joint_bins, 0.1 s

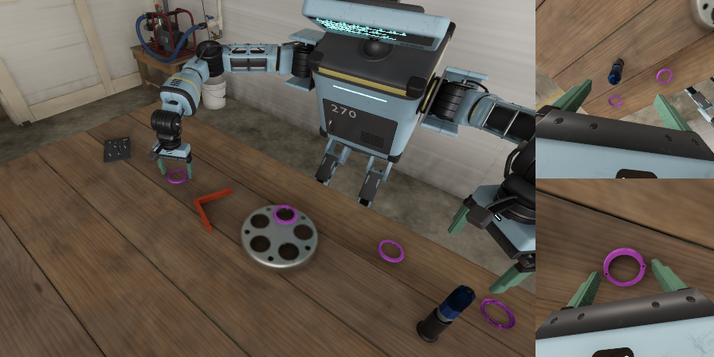R joints 121 60 -110 80 -86 71 -6, 544 -464 20, 0 -1 -100, 42 -91 1, 90. L joints 137 50 -90 75 -83 106 -23, 576 381 281, 0 0 -100, -76 -65 0, 110. Torso joints 362. Base. Camera 1039 225 713, -63 -39 -67, -56 83 4

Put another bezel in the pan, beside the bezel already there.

127 128 128 128 128 127 128 208 128 128 128 128 128 128 128 255 128 128 128 128
